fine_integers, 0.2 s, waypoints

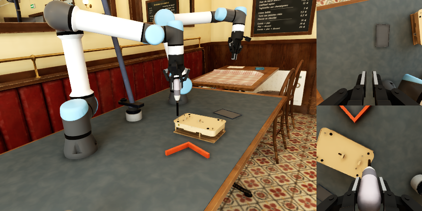R 335 -9 1012, 0 -1 -100, -89 -45 1, 33. L 428 539 1092, -1 -26 -97, -28 -93 25, 11. Camera 913 -887 1257, -59 74 -32, 79 61 -6
33502,-856,101185,26677,-16431,34,3320,42793,53865,109213,28528,-4160,467,1113

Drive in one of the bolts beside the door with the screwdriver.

33464,-574,100839,26749,-16480,-229,2339,42798,53855,109206,28527,-4162,468,1113
